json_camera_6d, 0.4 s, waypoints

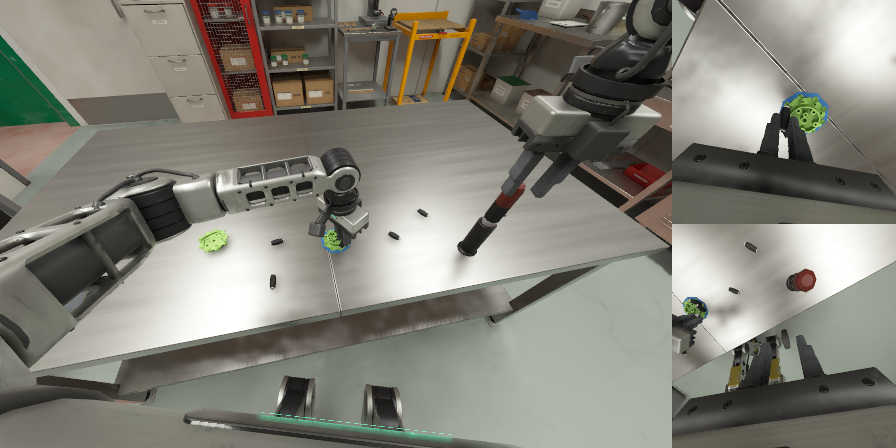R 291 -56 343, 0 64 77, 100 7 -6, 34. L 20 34 555, 7 61 79, -69 -55 48, 12. Base. Head 5 50. Camera 496, 0 -64 -77
{"right": {"position": [0.291, -0.056, 0.343], "rotation": [0.088, -0.764, 0.639, 0.996, 0.067, -0.058], "gripper": 0.034}, "left": {"position": [0.020, 0.034, 0.555], "rotation": [-0.725, 0.573, -0.381, -0.685, -0.548, 0.480], "gripper": 0.012}, "base": [0.000, 0.000, 0.000], "head": [0.088, 0.874]}

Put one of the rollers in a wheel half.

{"right": {"position": [0.291, -0.056, 0.343], "rotation": [0.088, -0.764, 0.639, 0.996, 0.067, -0.058], "gripper": 0.034}, "left": {"position": [0.020, 0.039, 0.560], "rotation": [-0.726, 0.573, -0.380, -0.685, -0.548, 0.481], "gripper": 0.007}, "base": [0.000, 0.000, 0.000], "head": [0.088, 0.873]}
